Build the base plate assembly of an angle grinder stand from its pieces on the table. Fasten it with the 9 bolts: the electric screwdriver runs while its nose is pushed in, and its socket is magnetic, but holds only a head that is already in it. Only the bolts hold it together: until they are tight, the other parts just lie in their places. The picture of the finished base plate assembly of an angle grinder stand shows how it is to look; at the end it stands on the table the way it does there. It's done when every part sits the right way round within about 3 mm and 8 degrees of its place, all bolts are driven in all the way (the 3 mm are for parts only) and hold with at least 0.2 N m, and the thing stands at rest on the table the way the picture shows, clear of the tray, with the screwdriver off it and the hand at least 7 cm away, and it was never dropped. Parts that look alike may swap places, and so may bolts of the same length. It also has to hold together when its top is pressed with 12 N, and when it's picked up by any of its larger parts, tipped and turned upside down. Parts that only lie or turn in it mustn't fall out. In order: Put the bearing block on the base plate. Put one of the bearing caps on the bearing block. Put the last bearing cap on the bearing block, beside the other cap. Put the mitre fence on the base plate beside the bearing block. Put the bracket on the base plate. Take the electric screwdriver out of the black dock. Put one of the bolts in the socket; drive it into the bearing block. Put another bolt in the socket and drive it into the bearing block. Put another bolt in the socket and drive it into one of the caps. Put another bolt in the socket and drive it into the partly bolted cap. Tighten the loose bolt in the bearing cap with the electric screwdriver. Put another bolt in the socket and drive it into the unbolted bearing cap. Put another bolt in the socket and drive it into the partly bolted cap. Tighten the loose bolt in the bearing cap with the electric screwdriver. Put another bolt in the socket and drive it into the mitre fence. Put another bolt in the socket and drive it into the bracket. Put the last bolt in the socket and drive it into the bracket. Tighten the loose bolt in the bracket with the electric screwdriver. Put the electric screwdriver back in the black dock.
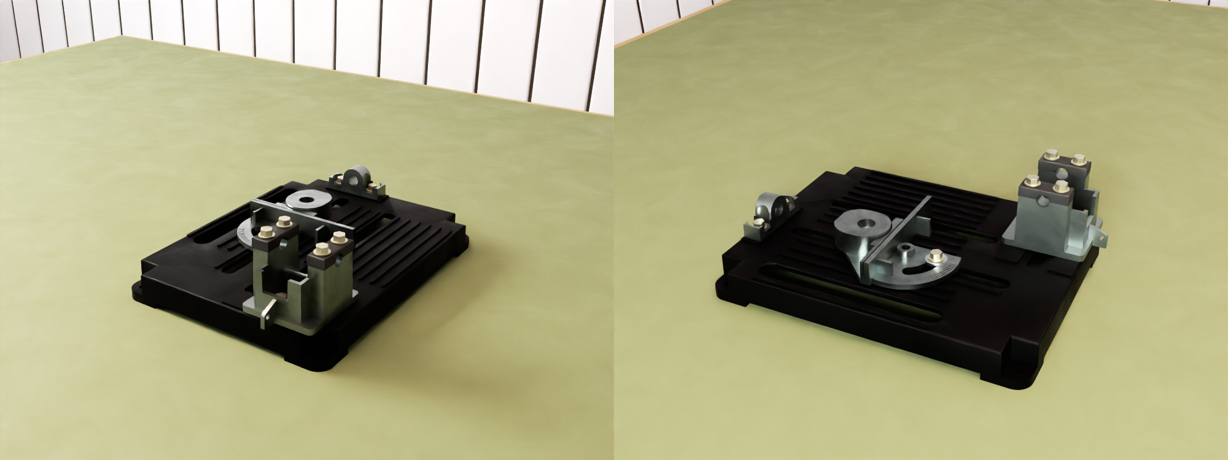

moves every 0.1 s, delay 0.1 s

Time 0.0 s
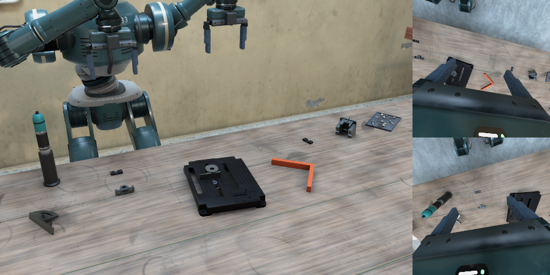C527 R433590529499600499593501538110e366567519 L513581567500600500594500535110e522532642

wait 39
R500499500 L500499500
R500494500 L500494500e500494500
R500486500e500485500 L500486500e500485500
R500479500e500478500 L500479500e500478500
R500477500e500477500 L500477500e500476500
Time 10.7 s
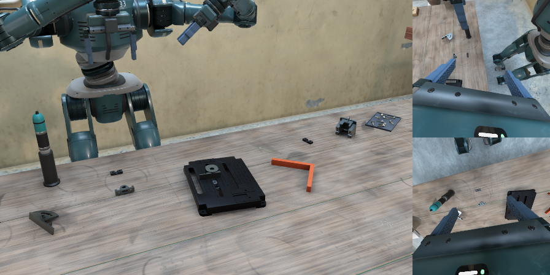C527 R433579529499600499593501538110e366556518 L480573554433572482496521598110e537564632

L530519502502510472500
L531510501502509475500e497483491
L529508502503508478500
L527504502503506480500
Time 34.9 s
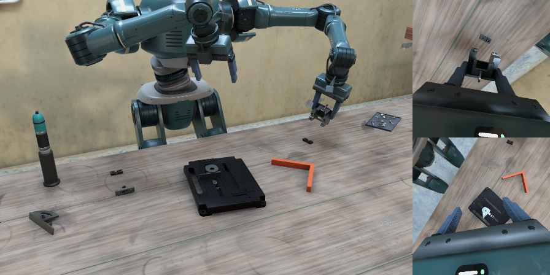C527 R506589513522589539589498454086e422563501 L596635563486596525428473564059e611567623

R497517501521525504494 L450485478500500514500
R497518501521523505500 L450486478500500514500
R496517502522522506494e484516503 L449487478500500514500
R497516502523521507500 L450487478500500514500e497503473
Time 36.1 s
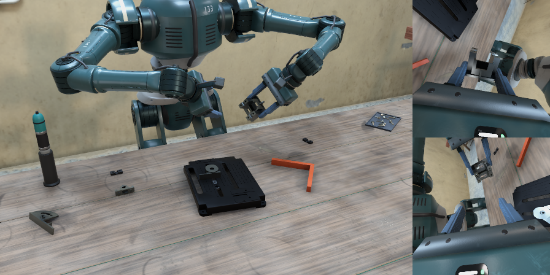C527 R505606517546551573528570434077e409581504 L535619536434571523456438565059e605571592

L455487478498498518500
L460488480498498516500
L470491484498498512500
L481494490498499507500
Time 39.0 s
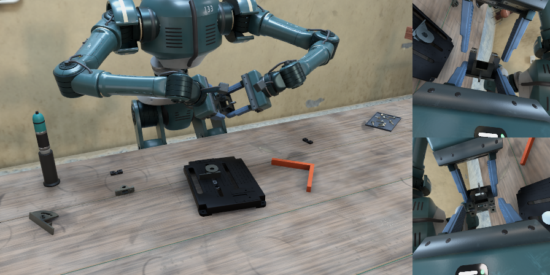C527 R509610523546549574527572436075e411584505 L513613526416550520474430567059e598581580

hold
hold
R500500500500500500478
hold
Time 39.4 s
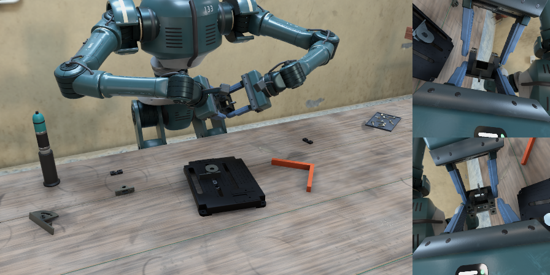C527 R509611523546550574527571435061e411584505 L513613526416550520474430567059e598581580

hold
hold
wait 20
L500500500500500500514
L500500500500500500510
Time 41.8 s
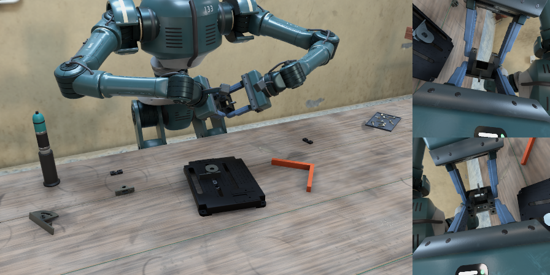C527 R509611523546550574527571435059e411584505 L513613526416550520474430567059e598581580

hold
R499499498 L502499499
R498498495500500501500 L506497498
R499499487499502504500 L514493498499500499500
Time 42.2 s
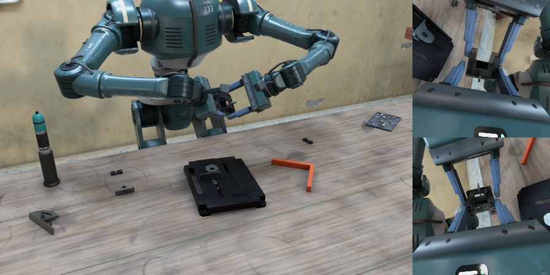C527 R509611523546550574527571435059e411584505 L513613525416550520474430567069e598581580

R501502480498505509500 L522488498
R504507474497508515500 L531486500496502497500
R507516468495514523500 L537484505491505494500
R510517469494516526500 L541486507486508489500
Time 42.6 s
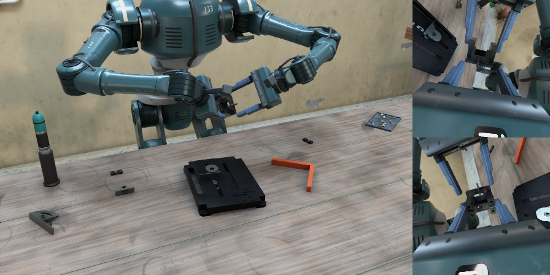C527 R510612516544556570515572433059e414581503 L522609525417552519474432569069e600578582

R513519472493517526500 L542490509483512485500
R515520471492519525500 L544492510481514483500
R516521469492521524500 L546493511481516482500e509479519
R517522469491522522500 L547492513482517482500
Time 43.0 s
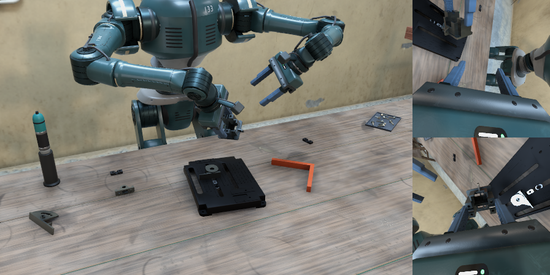C527 R515621502533579552465561429058e429571501 L542603528434574515476460589069e606569592

R517522469490522521500 L547492514483518481500
R516524470489523520500 L545493514485519481500
R516522470488524518500 L543492512487520481500
R514524472487525516500 L541492511489520480500
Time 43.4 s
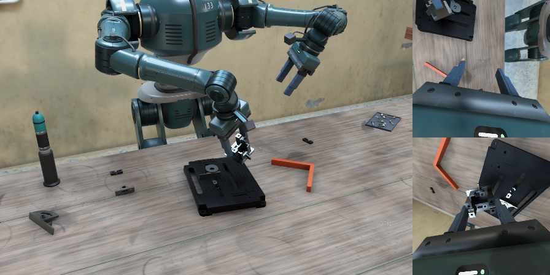C527 R522630488520593531428535440058e445566503 L561600534460591509495488599069e609563600

R513524474486525515500 L539493510490521480500
R512523478487523513500 L535494510491520481500
R510521482488520510500 L529494509493517483500
R506517487491515507500 L521495507496512487500
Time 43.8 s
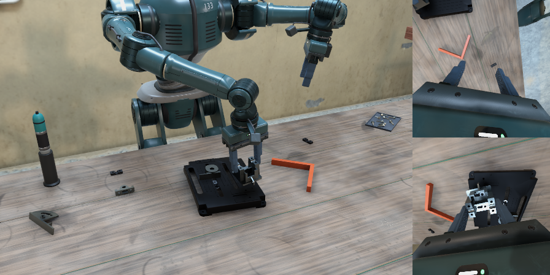C527 R527640478506599508407509465058e460568508 L576597539489599502522500597069e610560607

R503511491494509504500 L514497503498508492500
R502506495497504502500 L508499501499504496500
hold
R500501501
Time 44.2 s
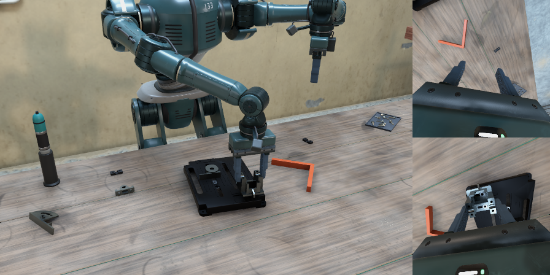C527 R528644474501600500403501477058e465569510 L581596540500600499532501595069e610559609

hold
hold
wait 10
R500501500
R500503500
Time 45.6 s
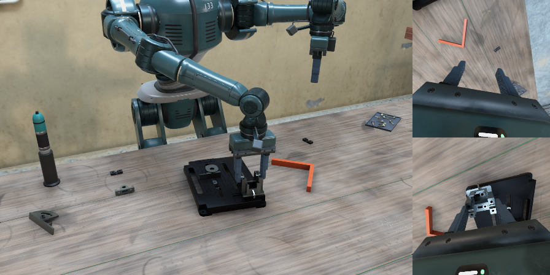C527 R528644475501600500403501476058e464569510 L581596540500600499532501595069e610559608

R501504500499500500500
R501504500
R501505501
R500505500499500499500
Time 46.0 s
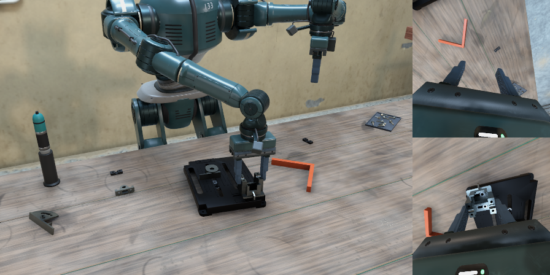C527 R528646475501600499403501476058e465571511 L581596540500600499532501595069e610559608

R500504500
R500503500
R501503500
R501503500
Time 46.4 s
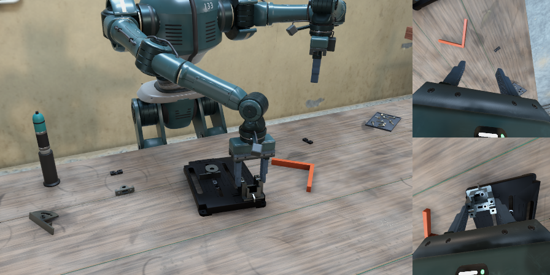C527 R528648475502600499403501476058e464571510 L581596540500600499532501595069e610559608

R500502499
R500500500
hold
hold
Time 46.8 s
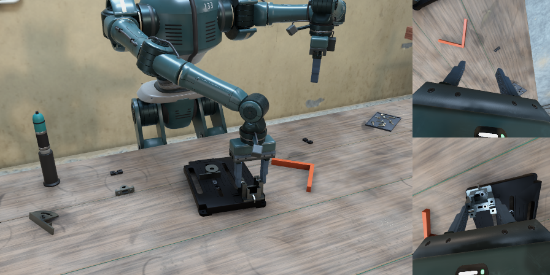C527 R528648475502600499403501476058e465572511 L581596540500600499532501595069e610559608

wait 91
R500501499
hold
R501502499
hold
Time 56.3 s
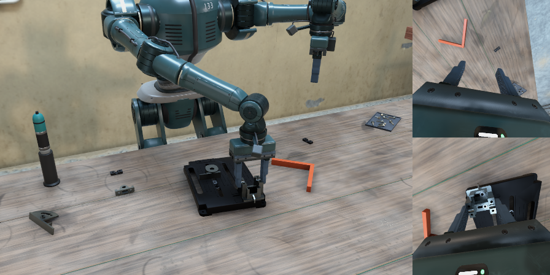C527 R528648475502600499403501476058e465572511 L581596540500600499532501595069e610559608

hold
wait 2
R500501500
hold
hold
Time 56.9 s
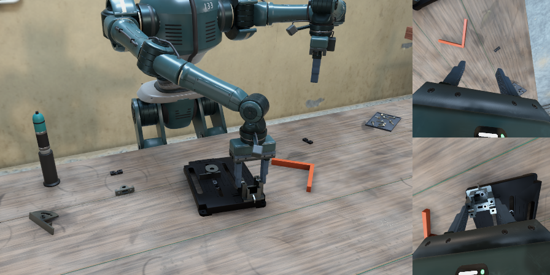C527 R528648475502600499403501476058e465572511 L581596540500600499532501595069e610559608

hold
R499501500
R500501499
hold
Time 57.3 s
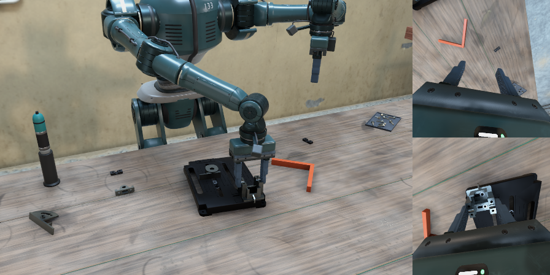C527 R528648475502600499403501476058e465572511 L581596540500600499532501595069e610559608

hold
R501501500
hold
hold
R500501500
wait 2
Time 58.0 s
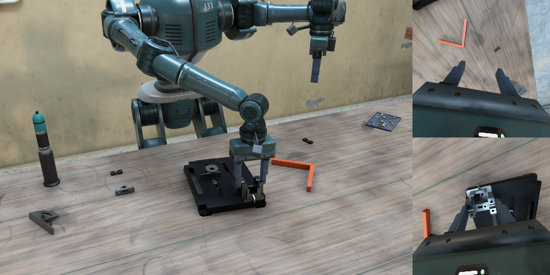C527 R528648475502600499403501476058e465572511 L581596540500600499532501595069e610559608

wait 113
R500502500500500500514
R500502500500500500509
hold
hold
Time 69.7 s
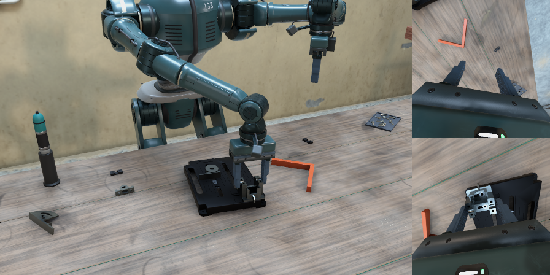C527 R528649475501600499403501476067e465572511 L581596540500600499532501595069e610559608

R500498500 L500501501500499500500
R500495499 L500505502501496499500
R500492499 L501512504501491498497
R500489500 L503522509502485496507
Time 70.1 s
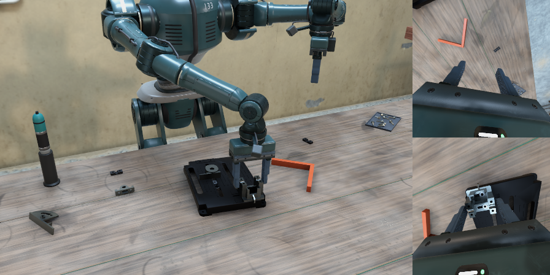C527 R528647474502600499403501476067e465571510 L581597541501600500528500596069e610560609

R500488501 L505531514502481495504
R500490501 L506539517502479494500
R500493500 L507543519502479494490
L507544520502480494495
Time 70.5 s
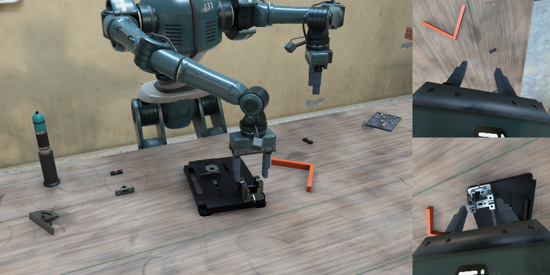C527 R528643475502600499403501476067e464569510 L583609545507600503504496600062e611563612

L506544520501481494500
L506544519501481494496
L506544518500481494492
L505544518500482494500
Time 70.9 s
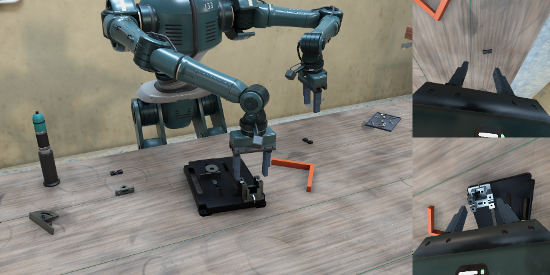C527 R528642475502600499403501476067e463568510 L587628553514599509475495597053e611568618

L504543517500482494500
L504538514500484494500e499508499
L503531509499488495500
L501520505499493497500
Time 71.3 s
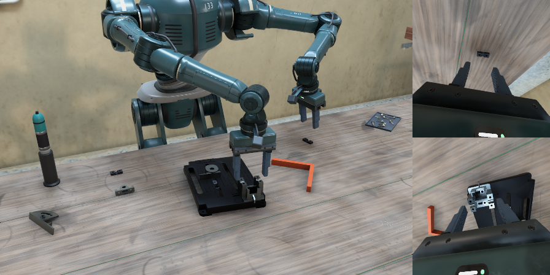C527 R528643475502600499403501476067e464568510 L589647561520597514449499586049e610574619

L500512503500496499500
hold
L500501500
hold
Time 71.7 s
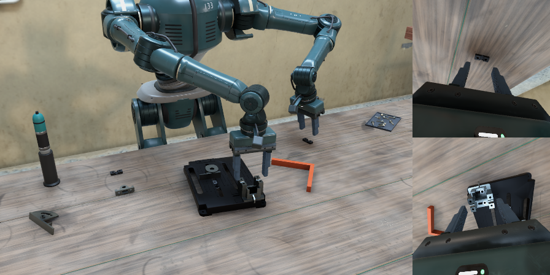C527 R528643475502600499403501476067e464568510 L589652562521597514444500583049e610575618

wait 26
L500501500
L500503500
L501506500500500500503
L501511500
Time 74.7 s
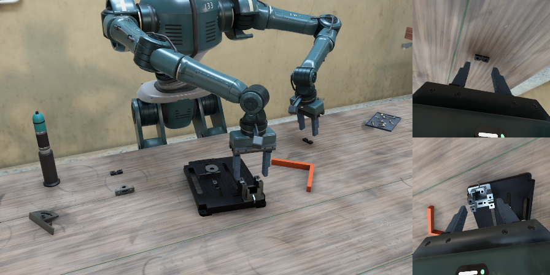C527 R528643475502600499403501476067e464568510 L589653562521597514444500583049e610575618

L501514500500500500496
L501516500
L501514500
L500510500
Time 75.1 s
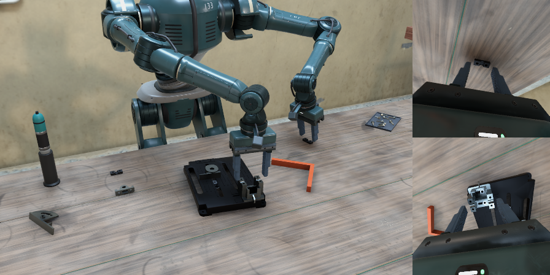C527 R528643475502600499403501476067e464568510 L590659562521597515444500583047e610577617

L500506501
hold
L500501500
L500500500500499500477
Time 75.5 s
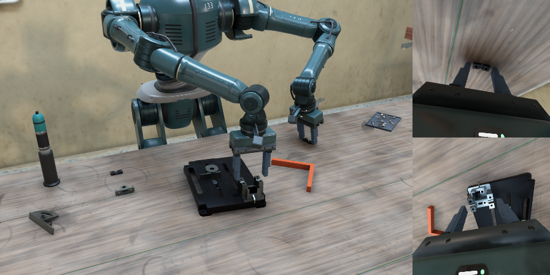C527 R528643475502600499403501476067e464568510 L590661562521597514444500583047e610578616

hold
L500500500
hold
hold
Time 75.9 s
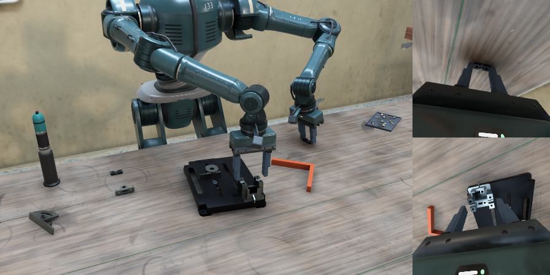C527 R528643475502600499403501476067e464568510 L590661562521597515444500583036e610578616

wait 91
R500500500501502499500 L500498500
R500499501501505498500 L499495499
R499498503503511495500 L495488497499501501500
R498496505505518492500 L489479495498501503500
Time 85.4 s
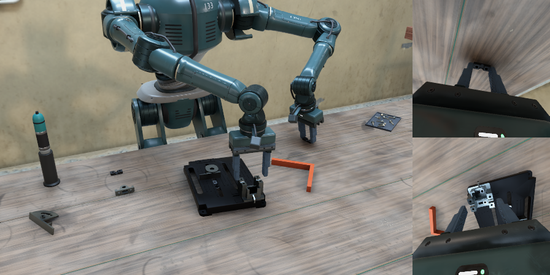C527 R528642475505600500401505484067e461568508 L589658561521597514444500583036e610577617

R496495507507524489503 L480472490496501509500
R495493510509528488500 L470469484494503516500
R494492512511529488493 L462469479491504521500
R492491513513528488500 L458471477489505525500
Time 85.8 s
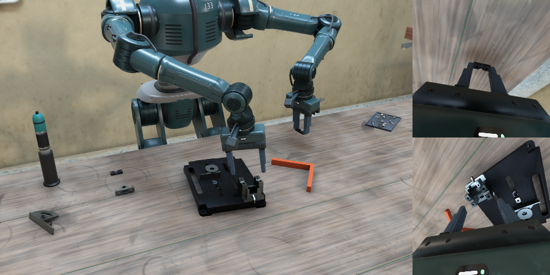C527 R526640479521598506404519518070e451567504 L580648557506600507447497585036e610575618

R491490514514528489487 L454473475488505526500
R490488515515528490500 L453474474487505526500
R489487516517527491495 L452475474487505525500e500500496
R488487516519526491500 L452476474487505525500
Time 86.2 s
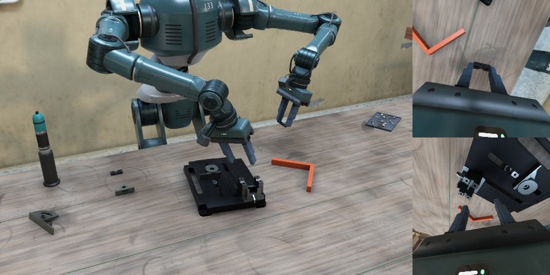C527 R523636485540591513424525559053e435566501 L561636546469595491455494589036e611574619

R487486516520525491496 L451476474486504525500
R487486517521525492500 L452477475485503525500
R487486519522524493495 L452477476484503525500
R488486519523523493500 L452477475483503525500
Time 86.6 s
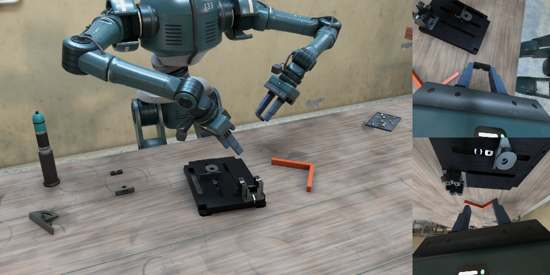C527 R517630492557580519454511588044e418567501 L540625536438574476462498592036e610576616

R488485519525521493495 L453477475482503526500
R488485519526520493500 L456476476482502526500
R488485519526519494496 L462478479483501525500
R488485518527518495500 L468480482484500522500
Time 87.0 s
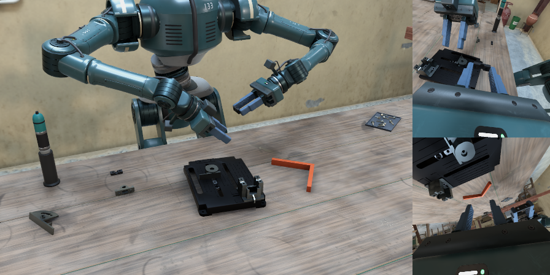C527 R512624501572565525484480597035e404569504 L521615526415539465465508593036e607586611

R488485518529516495495 L477485487487500517500
R489485518529515495500 L486491491492500510500
R490486517530514496497 L493496495496500505500e495508497
R492487516531512496500
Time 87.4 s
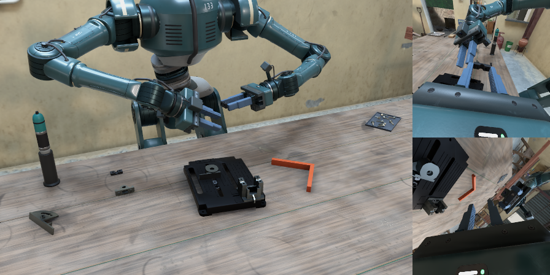C527 R507617509583548530503443582026e393573509 L513610521409514461463515592036e601600608

R493488515531511496500
R495488514531510496500
R496489514530508496500
R497491514528506497500
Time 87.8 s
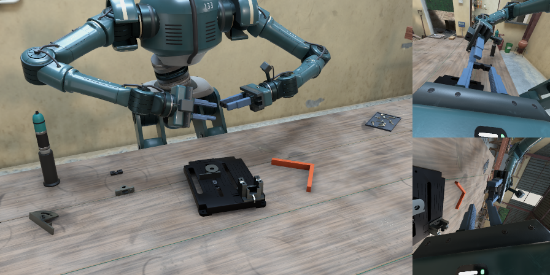C527 R505612515590528533510412547026e386578514 L513610521409513461462515591036e600600608

R499492512523504498500
R499494508515502498500
R499497505508501499500
hold
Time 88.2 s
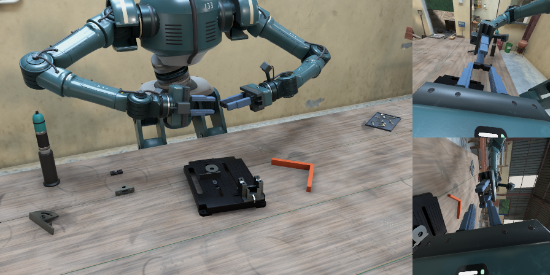C527 R504609519593515535509402518026e383582518 L513610521409513461463515591036e600600608

hold
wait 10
R501500500
R503501501
R505501502500500500503
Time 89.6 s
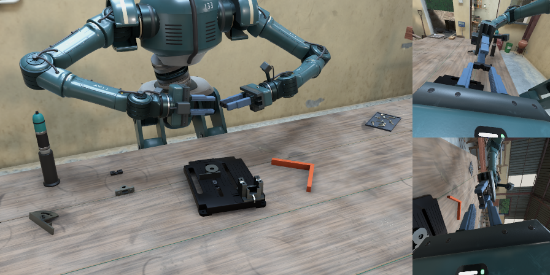C527 R505609520593515535509402518026e383582517 L513610521409513461463515591036e600600608

R508501503e506499495
R511501504500501500495
R512501505
R511501504500501501500e509497494
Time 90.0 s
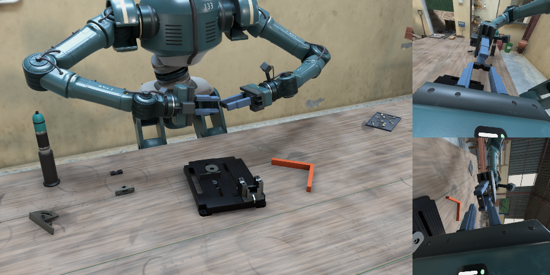C527 R508609521593515534509402518025e386582516 L513610521409513461462515591036e600600608

R508501503
R505501502
Re502498498
hold
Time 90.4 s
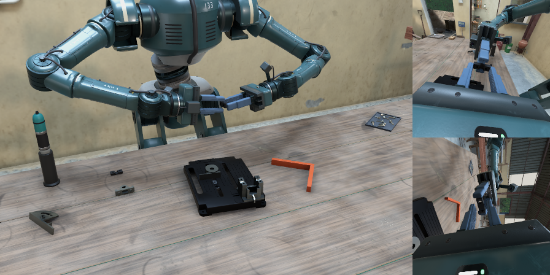C527 R511610522593515534510402518025e389582514 L513610521409513461463515591036e600600608

hold
hold
R500500500501500500476
hold
hold
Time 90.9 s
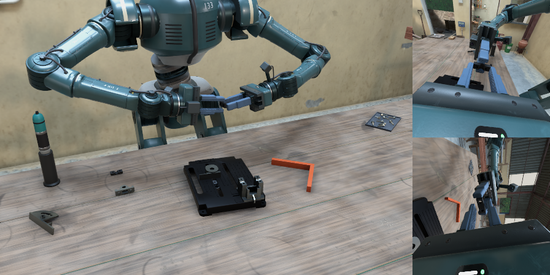C527 R511610522593515534510402517017e389581514 L513610521409513461463515591036e600600608

hold
hold
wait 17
L500500500500500500515
L500500500500500500511
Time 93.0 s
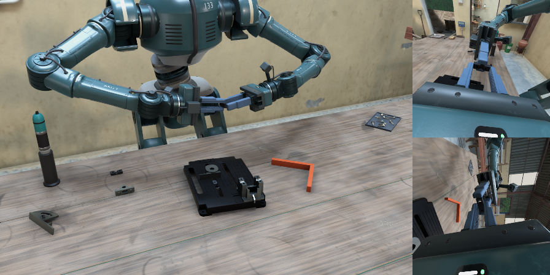C527 R511610522593515534510402517013e389581514 L513610521409513461463515592039e600600608

hold
hold
R499500499 L501500501
R497500498499500500500 L505499502
R495500495497500500500 L511498504
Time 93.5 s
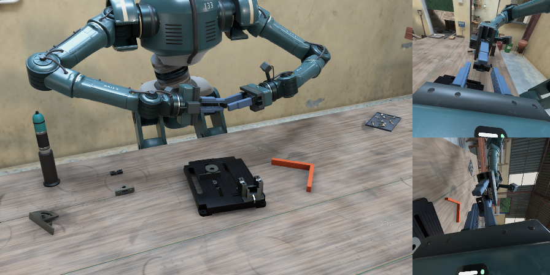C527 R511610522593515534510402517013e389581514 L513610521409513461463515591047e600600608

R494502491493499501500 L521496508502500499500
R494504487487498501500 L529495511504499497500
R497506485480495502500 L535493512509498494500
R500508484474494503500 L537493512515497491500
